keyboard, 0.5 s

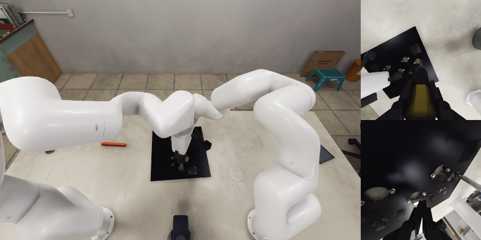R -16 760 494, -40 79 -46, 6 -48 -88, 5. L 6 600 367, 1 100 1, -35 1 -94, 33. Camera 806, 0 75 66, 100 0 0

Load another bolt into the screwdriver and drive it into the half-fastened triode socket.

R> z2 L> f1 x33
